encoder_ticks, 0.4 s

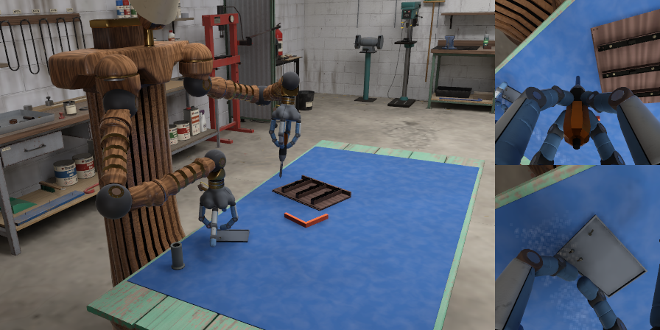R joints 58 61 -110 134 56 -97 55, 428 -145 48, 0 0 -100, 91 42 0, 6, tips 0 -13 163, 146 0 157, 0 13 163, -146 0 157. L joints 80 72 -79 132 93 -101 -27, 476 329 266, -2 -22 -98, -19 96 -21, 24, tips 0 20 179, 21 0 178, 0 -24 179, -22 0 178. Torso joints 316. Base. Camera 1338 -1448 866, -48 81 -33, 87 50 -3
2708,2744,791,3577,2682,950,2671,6,0,-13,163,146,0,157,0,13,163,-146,0,157,2962,2873,1153,3555,3105,900,1737,24,0,20,179,21,0,178,0,-24,179,-22,0,178,316,0,0,2048

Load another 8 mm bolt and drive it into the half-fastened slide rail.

2708,2744,789,3576,2680,951,2670,6,0,-12,163,146,0,157,0,13,163,-146,0,157,3026,2969,1074,3594,3051,946,2070,9,3,-6,163,-7,0,161,-1,16,151,8,0,159,317,0,0,2048
